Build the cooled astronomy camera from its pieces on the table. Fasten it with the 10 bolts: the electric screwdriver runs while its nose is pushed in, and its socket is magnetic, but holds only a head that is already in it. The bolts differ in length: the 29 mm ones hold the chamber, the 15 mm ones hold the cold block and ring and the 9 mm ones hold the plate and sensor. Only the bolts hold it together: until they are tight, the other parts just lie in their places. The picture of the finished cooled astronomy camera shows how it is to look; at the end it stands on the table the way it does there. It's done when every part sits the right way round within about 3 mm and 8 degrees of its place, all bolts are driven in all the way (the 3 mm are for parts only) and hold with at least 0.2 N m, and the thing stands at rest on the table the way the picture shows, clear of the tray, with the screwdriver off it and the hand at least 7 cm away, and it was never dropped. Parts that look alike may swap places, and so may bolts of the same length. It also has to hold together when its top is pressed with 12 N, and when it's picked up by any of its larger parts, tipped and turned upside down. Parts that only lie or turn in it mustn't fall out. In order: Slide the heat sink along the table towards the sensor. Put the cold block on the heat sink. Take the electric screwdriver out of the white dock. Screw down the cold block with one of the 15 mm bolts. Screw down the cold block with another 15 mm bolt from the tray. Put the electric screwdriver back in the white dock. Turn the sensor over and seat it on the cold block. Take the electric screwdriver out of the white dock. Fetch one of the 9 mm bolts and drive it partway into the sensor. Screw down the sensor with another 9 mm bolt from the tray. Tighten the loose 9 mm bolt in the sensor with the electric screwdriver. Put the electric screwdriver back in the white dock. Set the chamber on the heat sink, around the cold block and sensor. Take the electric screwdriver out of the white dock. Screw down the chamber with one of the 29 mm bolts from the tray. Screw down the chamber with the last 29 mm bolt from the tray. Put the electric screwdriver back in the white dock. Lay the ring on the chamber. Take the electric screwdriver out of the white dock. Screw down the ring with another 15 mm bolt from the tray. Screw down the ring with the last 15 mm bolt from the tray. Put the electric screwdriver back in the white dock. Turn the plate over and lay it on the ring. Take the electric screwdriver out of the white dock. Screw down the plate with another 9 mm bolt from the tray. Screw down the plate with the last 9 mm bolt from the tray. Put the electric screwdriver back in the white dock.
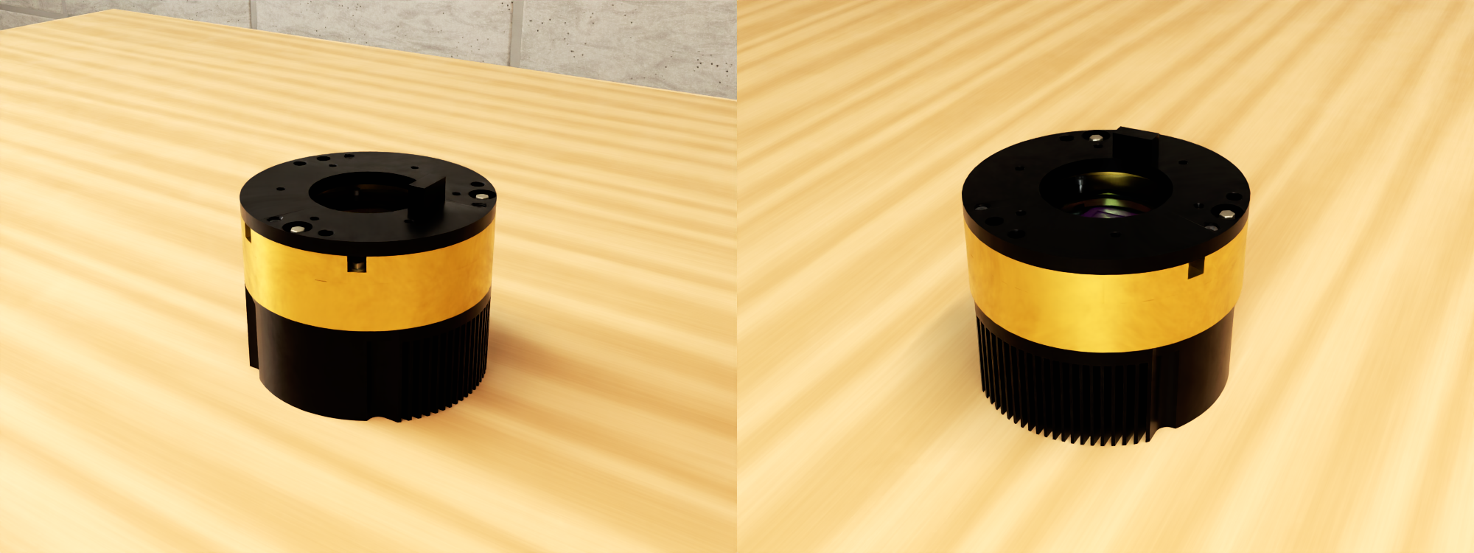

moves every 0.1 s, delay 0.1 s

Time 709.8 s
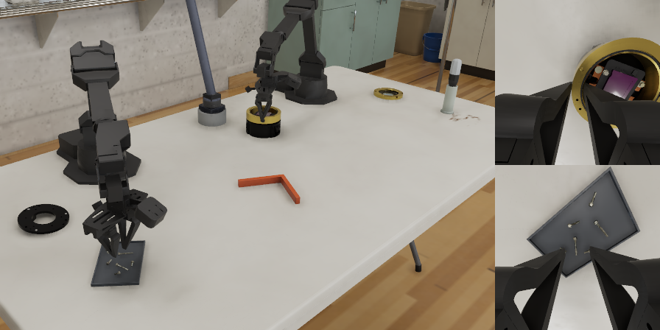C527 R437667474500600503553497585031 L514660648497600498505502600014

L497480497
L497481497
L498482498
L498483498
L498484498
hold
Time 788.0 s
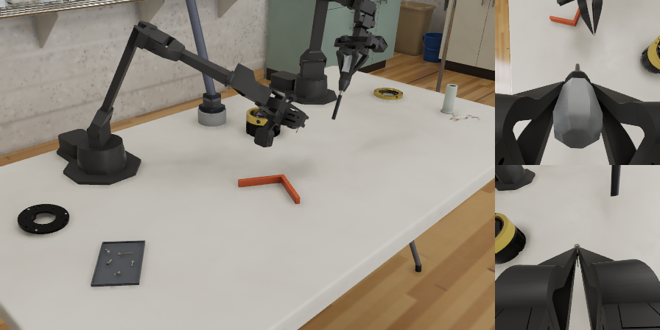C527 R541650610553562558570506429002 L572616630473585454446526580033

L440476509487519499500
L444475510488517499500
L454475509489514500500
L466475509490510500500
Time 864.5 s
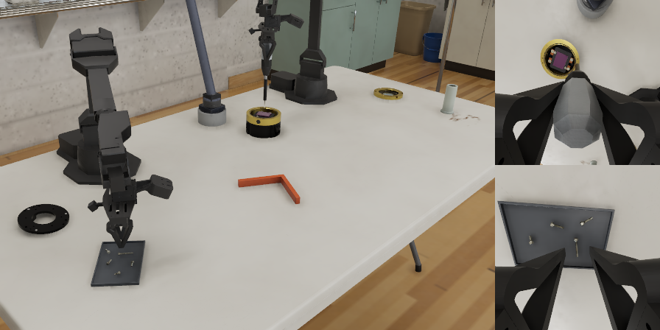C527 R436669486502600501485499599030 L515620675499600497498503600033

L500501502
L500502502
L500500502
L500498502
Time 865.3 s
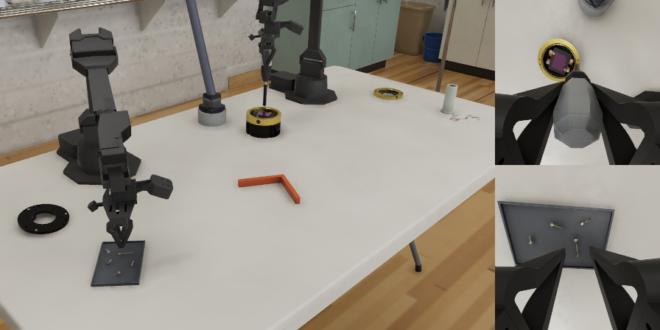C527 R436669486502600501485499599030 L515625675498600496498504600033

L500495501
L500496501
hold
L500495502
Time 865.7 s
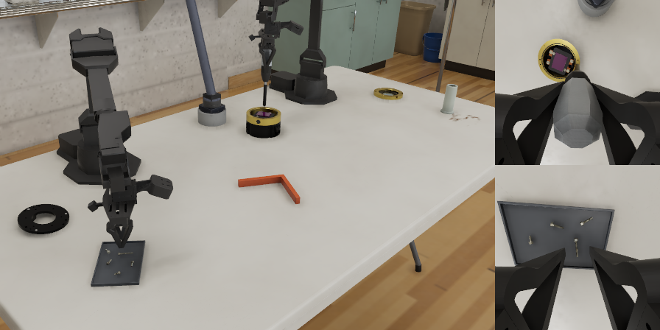C527 R436669486502600501485499599030 L515625675498600496498504600033

hold
L500495502
hold
hold
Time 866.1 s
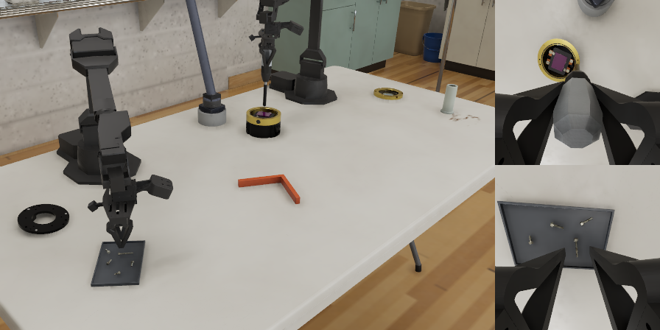C527 R436669486502600501485499599030 L515625675498600496498504600033

L500496502
hold
hold
hold
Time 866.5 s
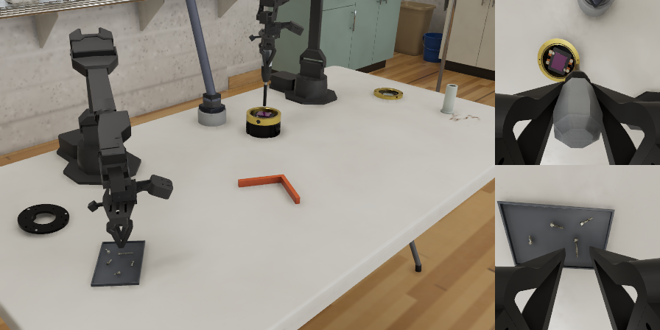C527 R436669486502600501485499599030 L515626675498600496498504600033

hold
hold
hold
L500496501
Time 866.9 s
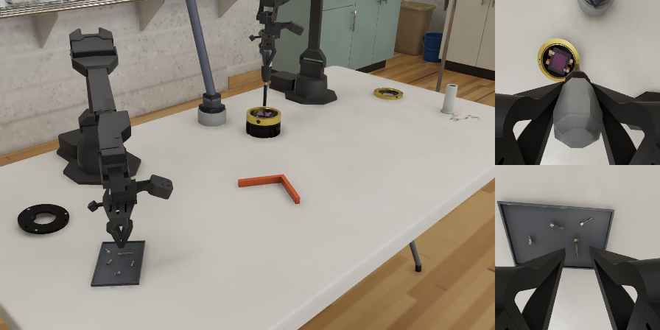C527 R436669486502600501485499599030 L516626675498600496498504600033

hold
hold
L500496501
hold
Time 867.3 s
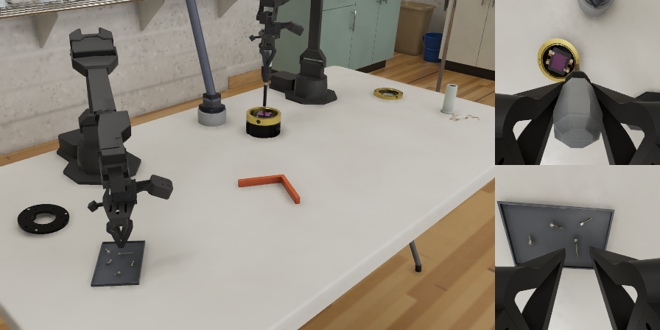C527 R436669486502600501485499599030 L516626675498600496498504600033

L500497501
hold
hold
hold
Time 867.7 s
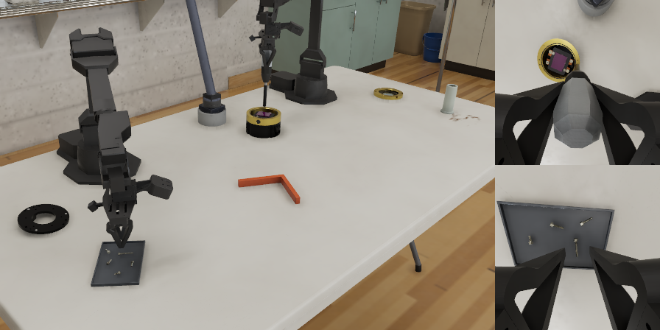C527 R436669486502600501485499599030 L515626675497600496498504600033

hold
hold
hold
hold
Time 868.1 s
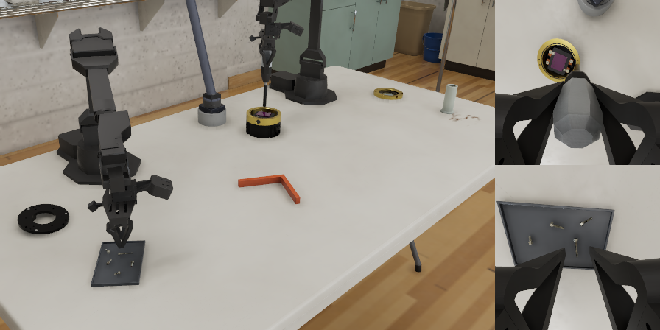C527 R436669486502600501485499599030 L515626675497600496498504600033

L500497501
hold
hold
hold
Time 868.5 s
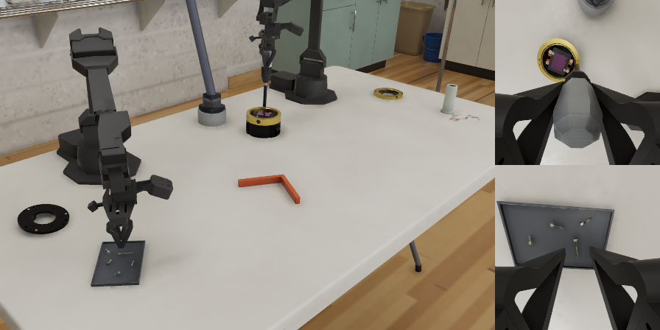C527 R436669486502600501485499599030 L515626675497600495498504600033

hold
hold
hold
hold
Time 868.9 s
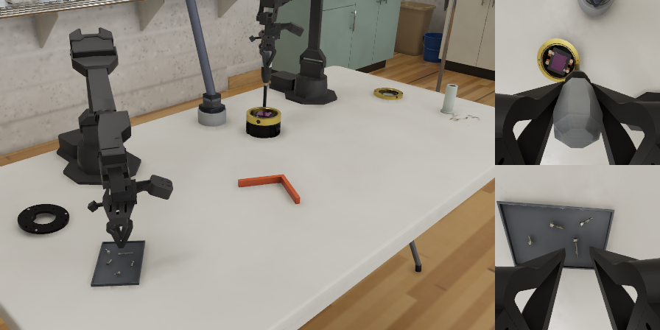C527 R436669486502600501485499599030 L515626675497600495498504600033

hold
L500497501
hold
hold
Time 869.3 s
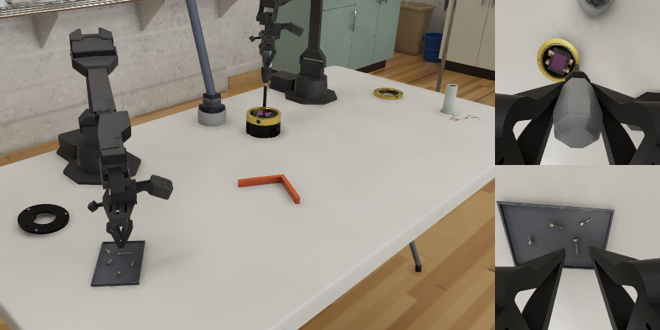C527 R436669486501600501485499599030 L515626675497600495498504600033

hold
hold
hold
hold
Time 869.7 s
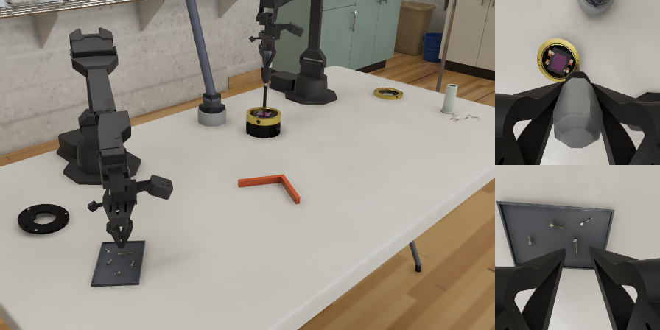C527 R436669486501600501485499599030 L516627675497600495498505600033

hold
L500497501
hold
hold
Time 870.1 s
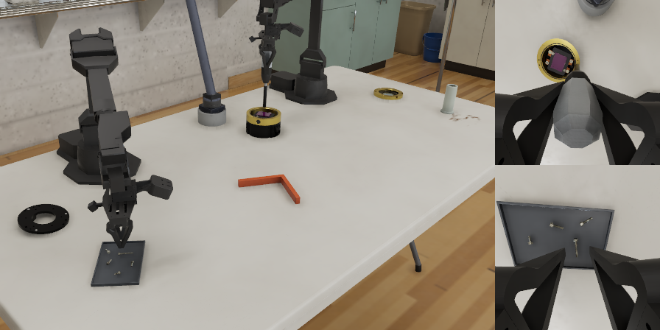C527 R436669486501600501485499599030 L516627675497600495498505600033

hold
hold
hold
hold
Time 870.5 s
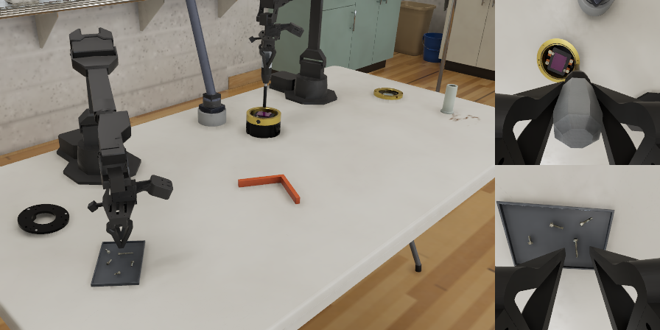C527 R436669486501600501485499599030 L516627675497600495498505600033

L500497501
hold
hold
hold
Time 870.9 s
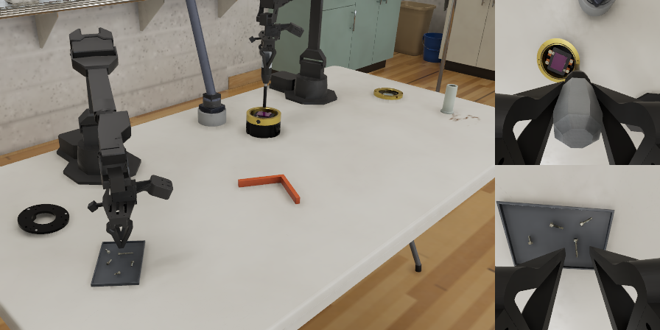C527 R436669486501600501485499599030 L515627675497600495497505600033

hold
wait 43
L500490501498500502500
L500482501497500502500
L500477499
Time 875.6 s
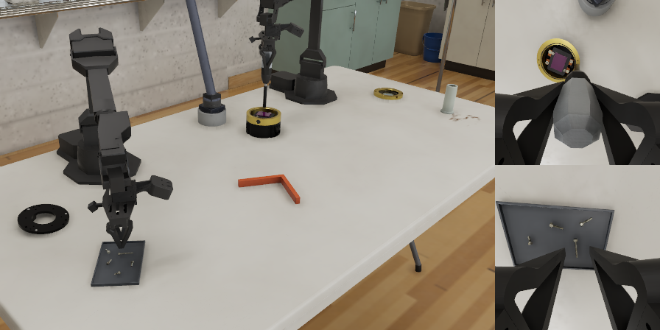C527 R436669486501600501485499599030 L516627676497600495497505600033

L500475498498500502500
L501472493498500504500
L502469488497500506500
L505473478496499509500
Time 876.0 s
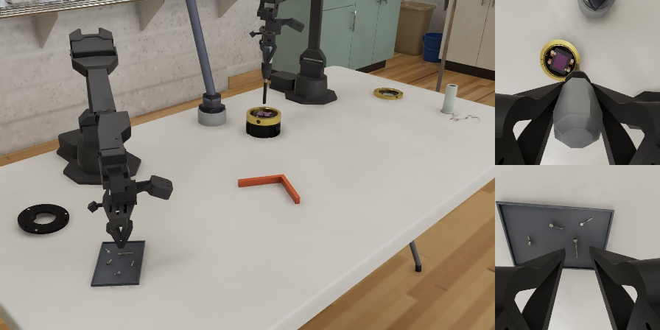C527 R436669486501600501485499599030 L516622675496600495498505600033

L508479469494498512500
L514488459492497515500
L520494450490496517500
L526496445488495518500
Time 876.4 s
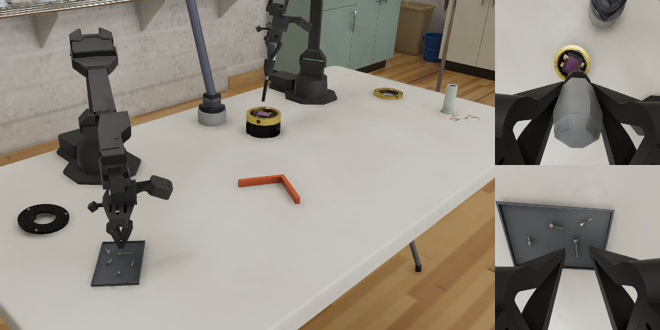C527 R436669486501600501485499599030 L519618666485598491496509600033

L530495442487493518500
L534492445486492516500
L536489450485491514500
L539486455484491512500
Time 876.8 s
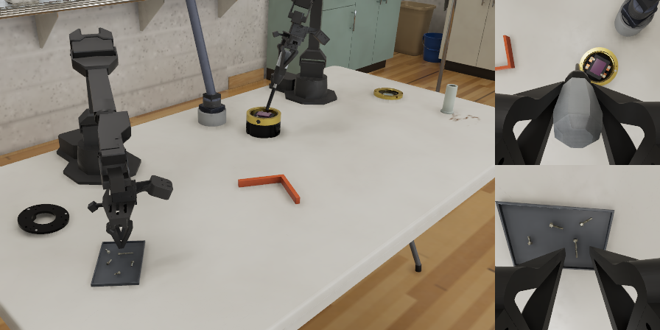C527 R436669486501600501485499599030 L528620650469593479488518598033

L542485458484491511500
L541486463485491510500
L538488469487491508500
L530490476489493506500
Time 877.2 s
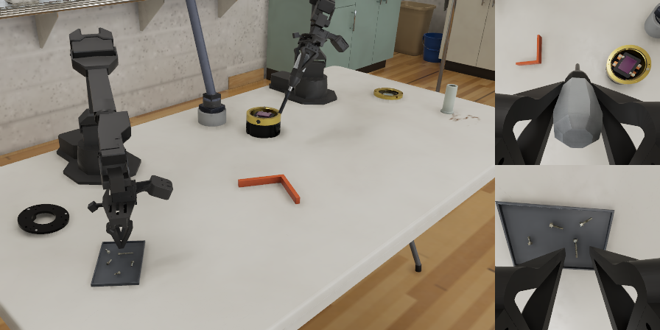C527 R436669486501600501485499599030 L541617638463585463477530592033

L522492482492494504500
L514493488494496503500
hold
hold
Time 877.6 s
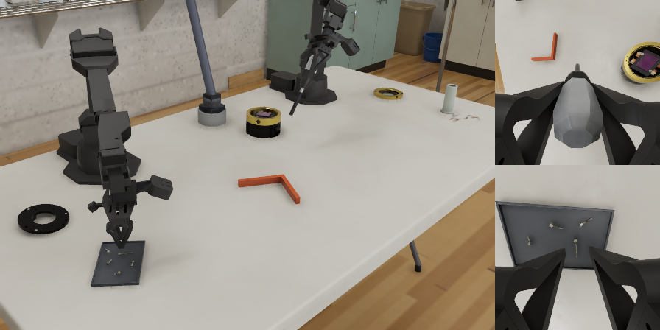C527 R436669486501600501485499599030 L548617633462581455470536589033

hold
hold
hold
hold
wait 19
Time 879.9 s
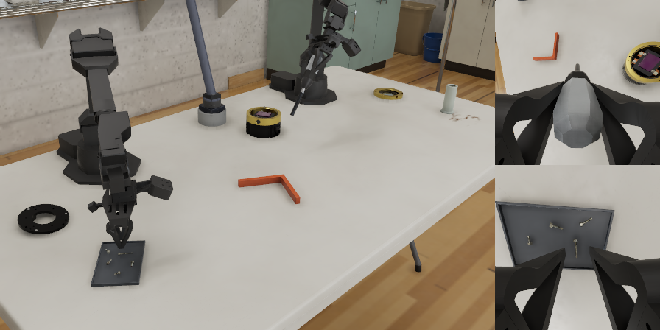C527 R436669486501600501485499599030 L548617632462580454470536588033

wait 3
R501495497498500500480
R501500498
R502508498498499500500
R503513499
R503515500
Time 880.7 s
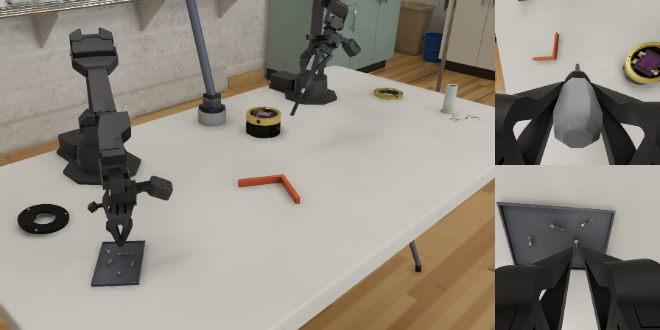C527 R436670485501600501485500599010 L548617632462580454470536588033

R502510500
hold
hold
hold
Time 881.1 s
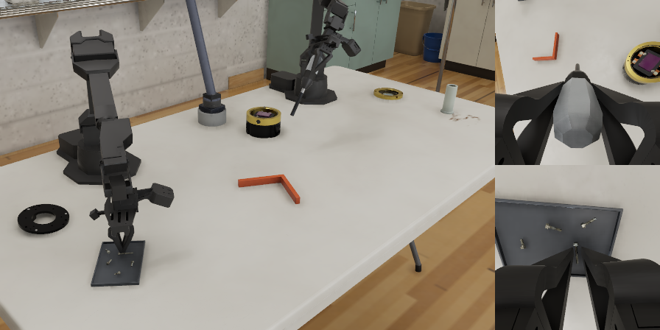C527 R436674486501600500485500599010 L548617632462580454470536588033

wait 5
R501499499
R501502499
R501504499
R502505499
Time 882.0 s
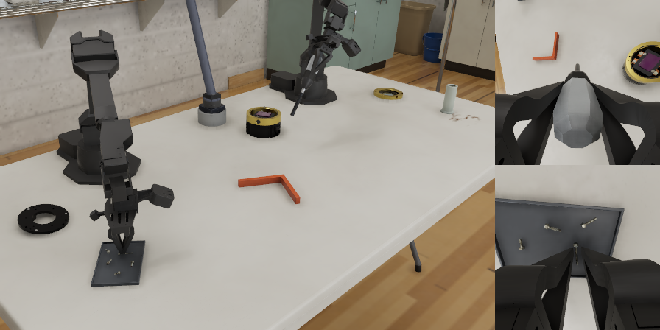C527 R436675486501600500485500599010 L548617632462580455470536588033

R502504499
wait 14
R502499498
R502493496498500499500
R502489495497500499500
R502488495
R502488494497500499490
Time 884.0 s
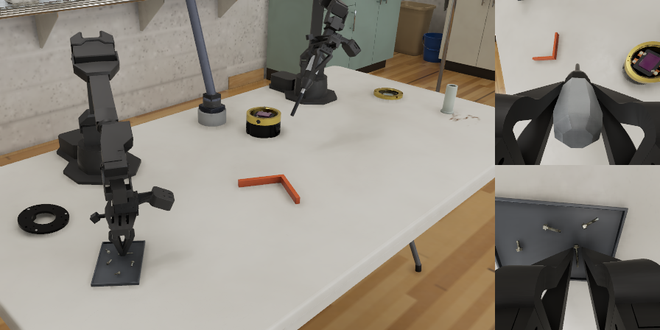C527 R436676485501600500485500599010 L548617632462581455470536588033

hold
hold
hold
hold
hold
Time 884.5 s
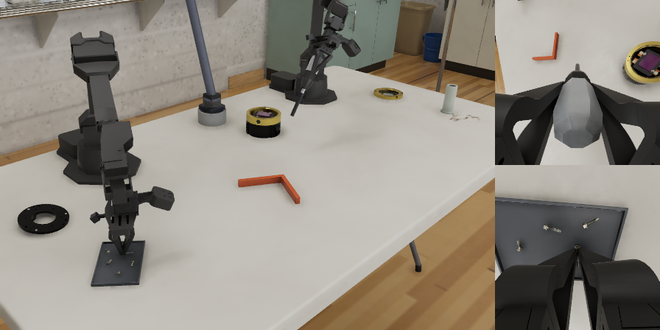C527 R436676485501600500485500599002 L548617632462581455470536588033

hold
R502489495
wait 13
R503484494
R505473493496501498500
R509463493495502497500
R515457496495504496500
R526455499495508494500
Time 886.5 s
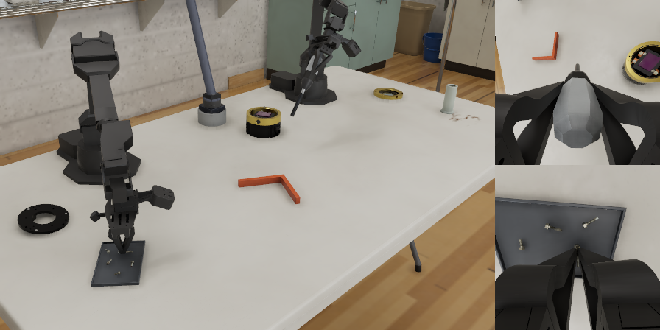C527 R437674485501600501486499599002 L548617632462581455470535588033

R541459504495514491500
R553469510498519489500
R560482516501522489500
R563490520504524489500
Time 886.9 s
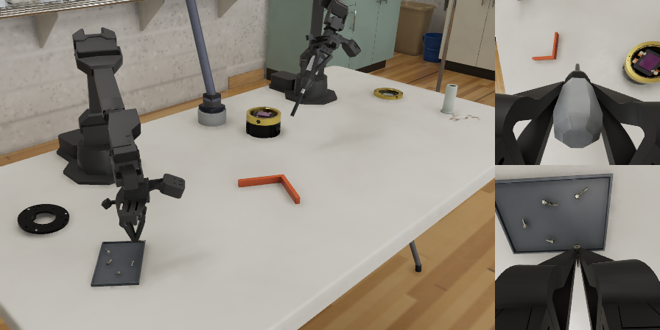C527 R446668487507600501500499600002 L548617632462581455470535588033

R565492523505525488500
R567493526506526488500
R568493531508527488500
R568491534510528489500
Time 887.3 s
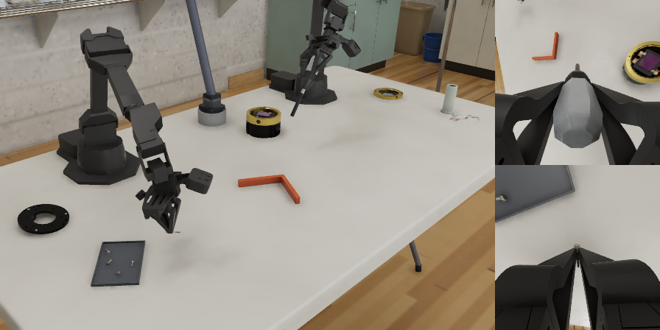C527 R464667495518598504527491596002 L548617632462581455470535588033

R568489537512528490500
R567488539514527491500
R566486542515527491500
R564486545516526491500
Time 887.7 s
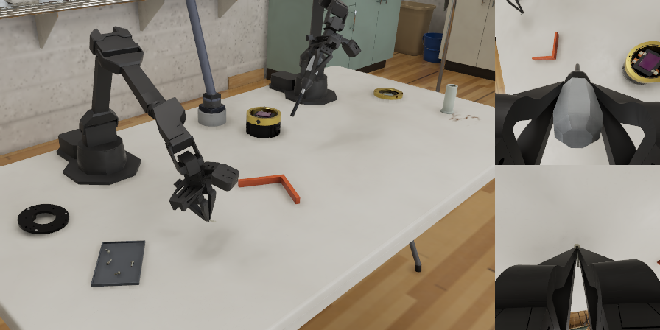C527 R484666507529595509555475580002 L548617632462581455470535588033

R561488549517526492500
R558488551518526494500
R554488551519525495500
R551488552520524496500
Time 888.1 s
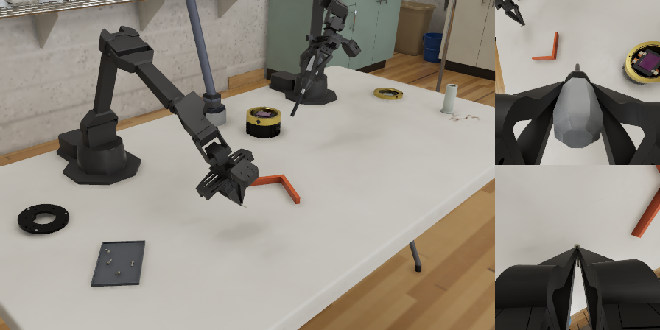C527 R502663522539590517573458554002 L548617632462581455470535588033

R549488554521524497500
R548487557523524498500
R547485560524524500500
R545484562525524501500
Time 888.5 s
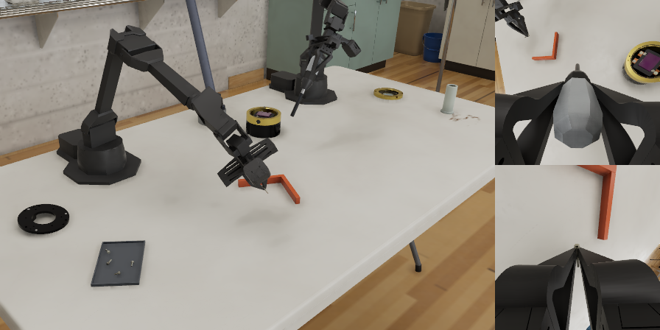C527 R516662539546585526583448520002 L548617632462581455470535588033

R544483564526524502500
R541482567527523503500
R538481570527523505500
R534480573528522506500
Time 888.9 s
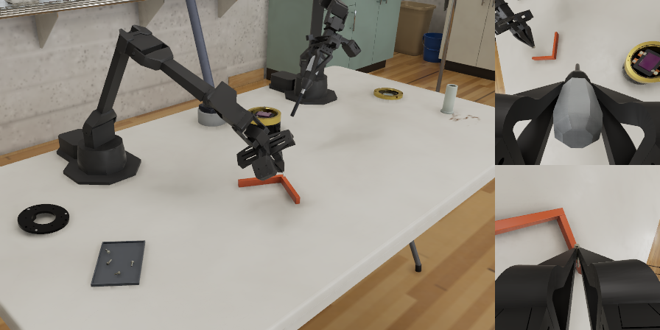C527 R528659559551578537586452481002 L548617632462581455470535588033

R531479574529521508500
R527479572529520509500
R522480568528519509500
R517476564525517508500
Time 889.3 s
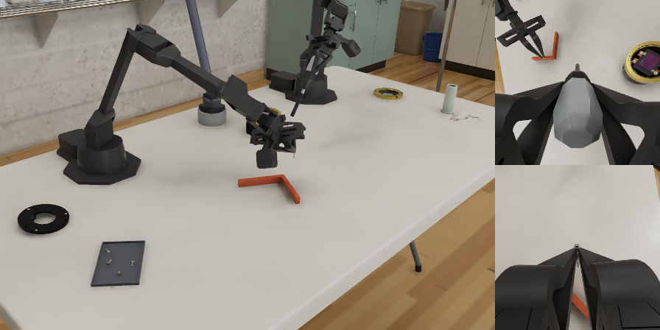C527 R537655581553570547581473448002 L548617632462581455470535588033

R513469560522514507500
R508465555518511505500
R505465548512507502500
R503465537507504498500
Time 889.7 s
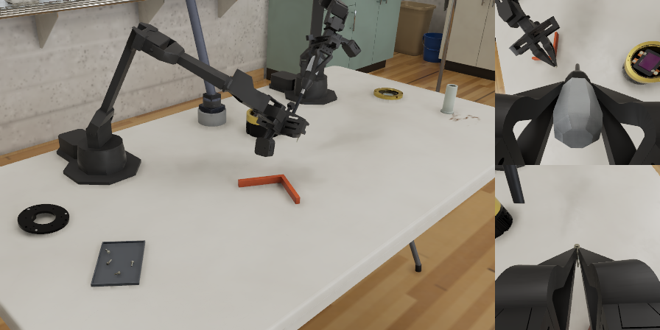C527 R541652600554564555572499431002 L548617632462581455470535588033

R501467525
R500470515501501495500
hold
hold
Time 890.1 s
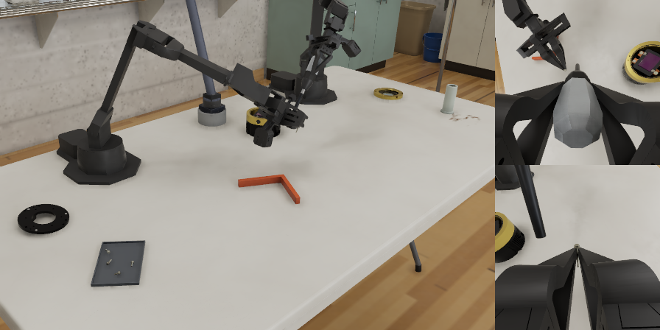C527 R541649609554562557570505429002 L548617632462581455470535588033

hold
hold
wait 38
R500476503
R496476508
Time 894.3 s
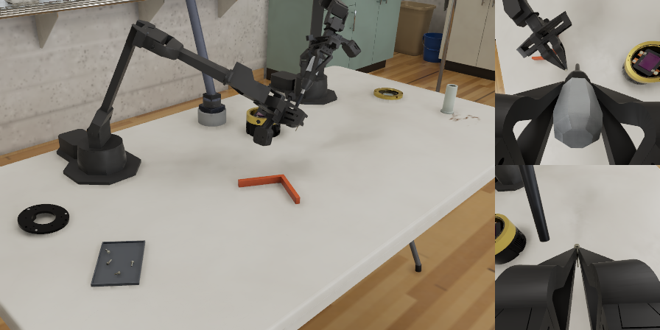C527 R541649610554562557570505428002 L548618632462581455470535589033

R491476513
R487476518500501496500
R486476519
R487477516500500496500
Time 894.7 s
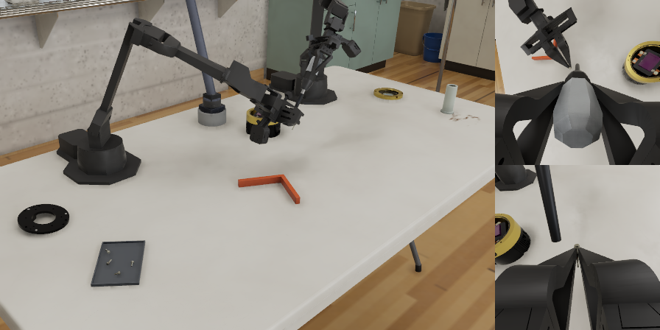C527 R538649613554562557569505428002 L548618632462581455470535589033

R490478511500500496500
hold
R498478504
hold
